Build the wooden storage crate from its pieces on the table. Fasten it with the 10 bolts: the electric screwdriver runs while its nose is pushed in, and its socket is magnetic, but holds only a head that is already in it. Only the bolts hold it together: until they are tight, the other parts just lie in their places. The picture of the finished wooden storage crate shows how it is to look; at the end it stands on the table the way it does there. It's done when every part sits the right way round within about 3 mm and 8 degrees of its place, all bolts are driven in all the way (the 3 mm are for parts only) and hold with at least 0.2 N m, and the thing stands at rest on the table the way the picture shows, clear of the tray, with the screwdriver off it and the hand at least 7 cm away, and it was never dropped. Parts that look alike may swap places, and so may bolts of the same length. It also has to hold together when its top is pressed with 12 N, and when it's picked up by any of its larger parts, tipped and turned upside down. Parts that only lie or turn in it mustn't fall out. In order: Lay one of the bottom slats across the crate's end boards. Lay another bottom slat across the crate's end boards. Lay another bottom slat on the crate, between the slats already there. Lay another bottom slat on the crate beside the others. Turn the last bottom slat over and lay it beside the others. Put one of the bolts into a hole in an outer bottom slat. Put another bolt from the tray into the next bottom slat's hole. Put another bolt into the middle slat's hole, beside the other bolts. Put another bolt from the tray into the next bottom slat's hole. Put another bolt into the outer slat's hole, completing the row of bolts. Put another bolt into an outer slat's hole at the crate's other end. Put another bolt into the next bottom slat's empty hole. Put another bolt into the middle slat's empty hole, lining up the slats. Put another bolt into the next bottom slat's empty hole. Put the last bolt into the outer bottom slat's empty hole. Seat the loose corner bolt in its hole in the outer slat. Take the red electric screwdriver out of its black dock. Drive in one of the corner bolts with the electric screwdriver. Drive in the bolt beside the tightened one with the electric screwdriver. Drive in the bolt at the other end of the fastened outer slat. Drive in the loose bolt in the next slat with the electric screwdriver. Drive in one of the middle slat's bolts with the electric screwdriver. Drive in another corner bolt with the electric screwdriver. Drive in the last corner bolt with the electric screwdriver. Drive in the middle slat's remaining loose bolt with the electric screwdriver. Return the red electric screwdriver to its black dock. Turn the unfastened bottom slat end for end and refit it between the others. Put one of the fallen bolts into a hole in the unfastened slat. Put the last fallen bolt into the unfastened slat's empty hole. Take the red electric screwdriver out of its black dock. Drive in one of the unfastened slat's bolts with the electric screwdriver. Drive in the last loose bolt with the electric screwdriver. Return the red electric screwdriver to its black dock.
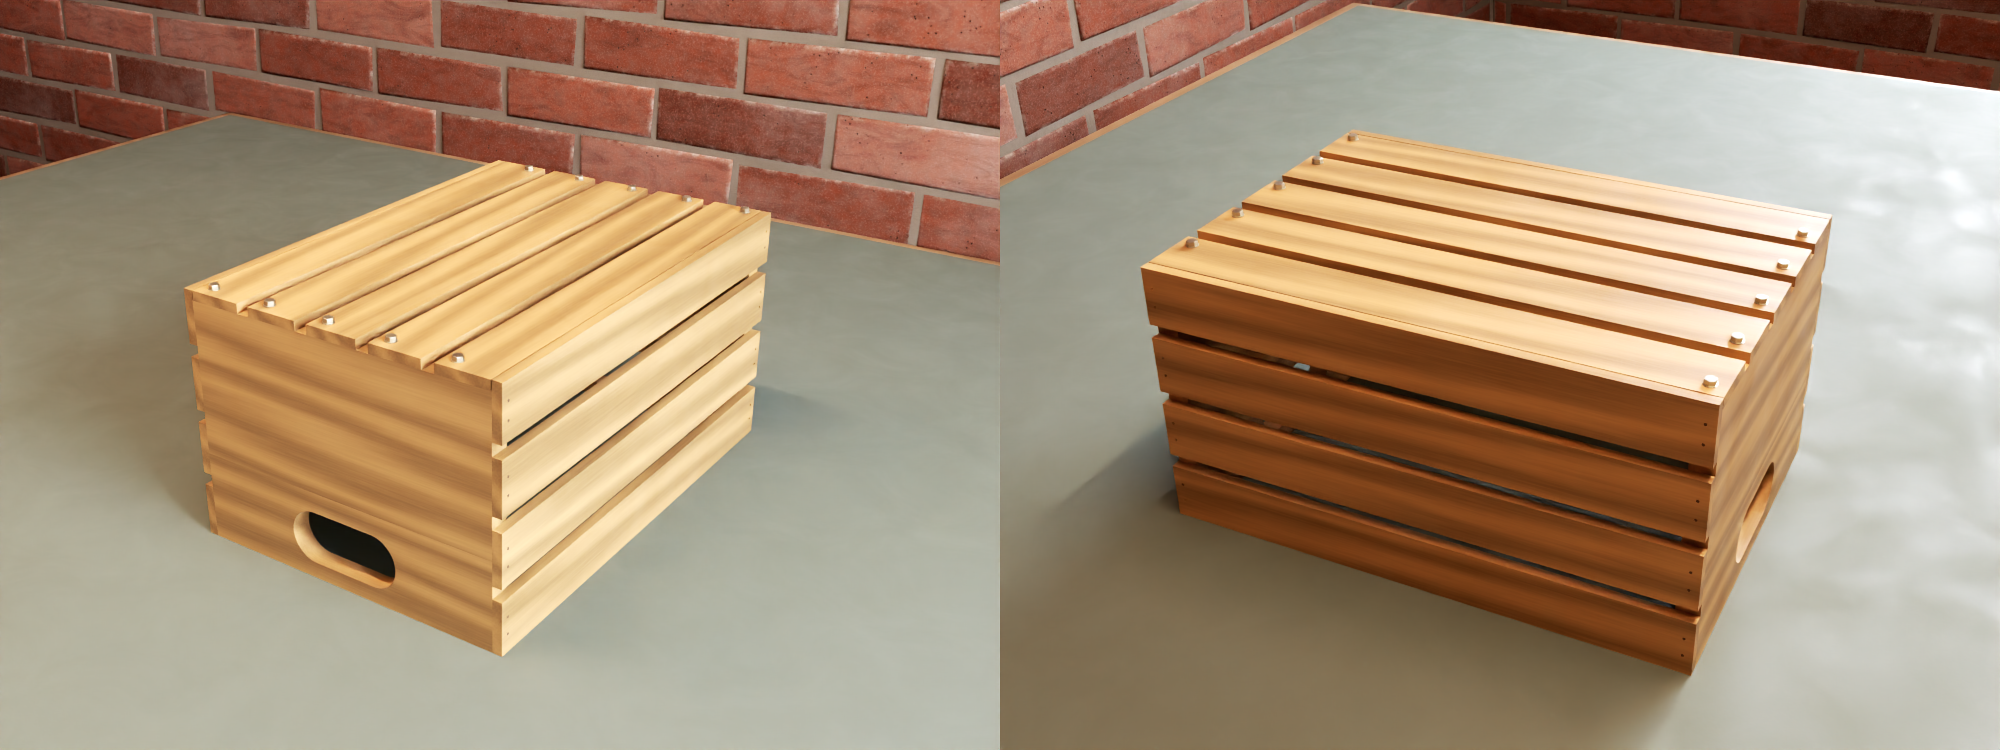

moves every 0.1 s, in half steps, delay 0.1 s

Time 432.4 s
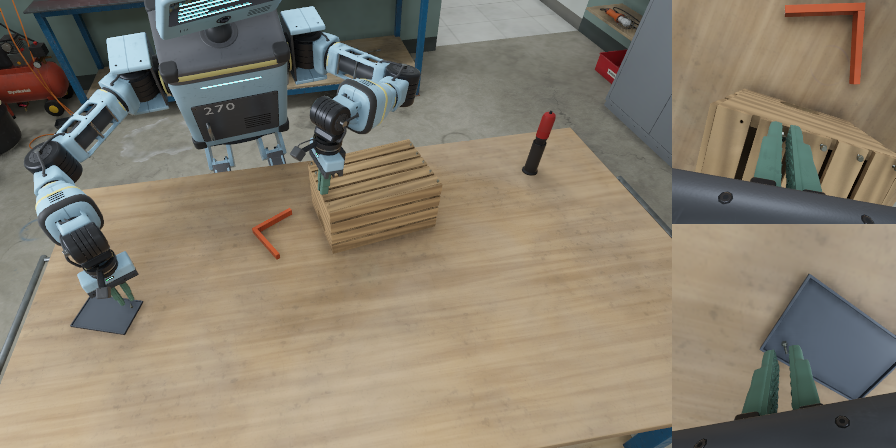C546 R362723403501600501419501441012e317666467 L484691461486599494463501593006e539653523

hold
hold
hold
hold
hold
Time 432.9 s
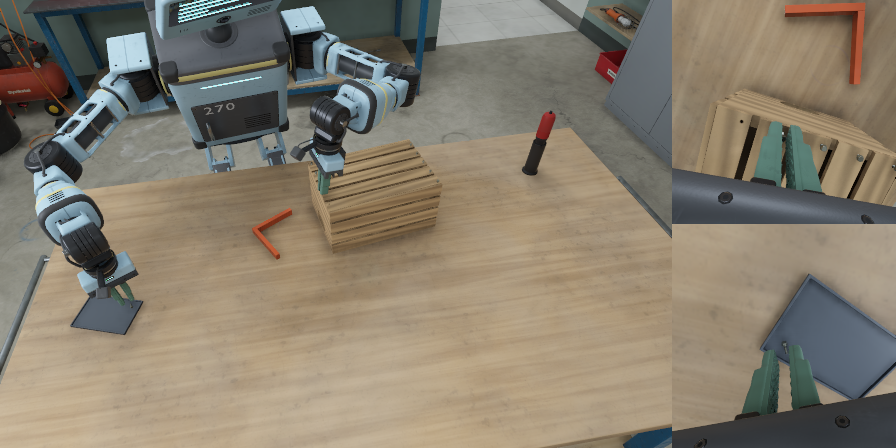C546 R362723403501600501419501441012e317666467 L484691461486599494463501593006e539653523

hold
hold
hold
hold
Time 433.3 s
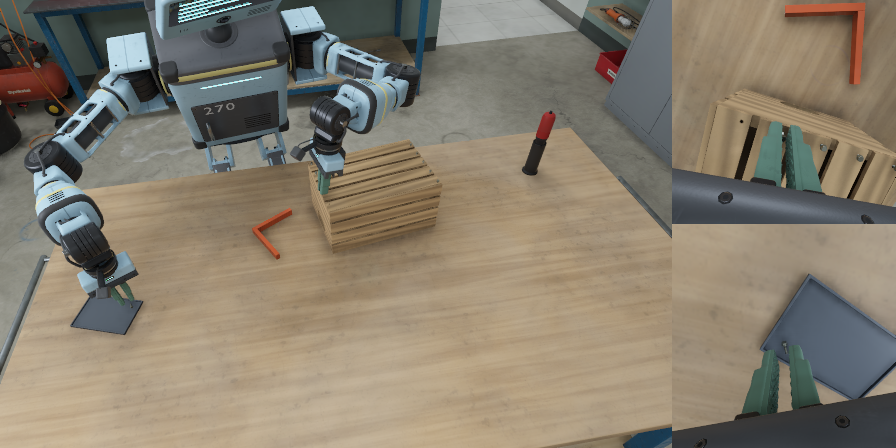C546 R362723403501600501419501441012e317666467 L484691461486599494463501593006e539653523

hold
hold
hold
hold
hold
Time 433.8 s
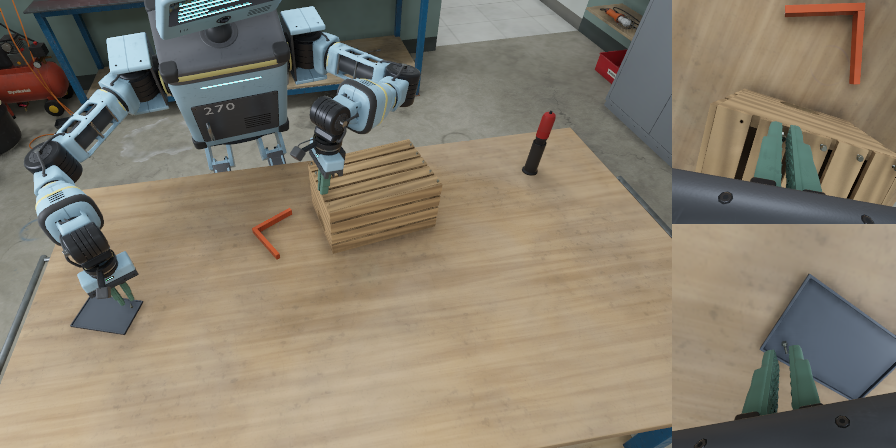C546 R362723403501600501419501441012e317666467 L484691461486599494463501593006e539653523

hold
hold
hold
hold
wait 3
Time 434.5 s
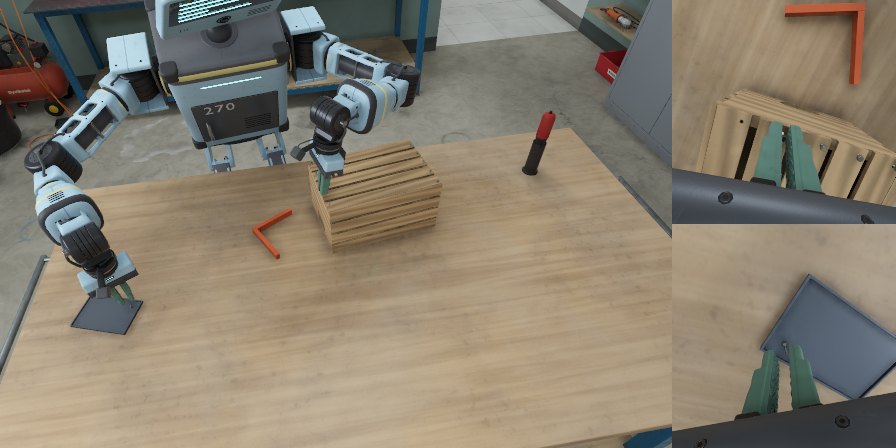C546 R362723403501600501419501441012e317666467 L484691461486599494463501593006e539653523

hold
hold
hold
hold
hold
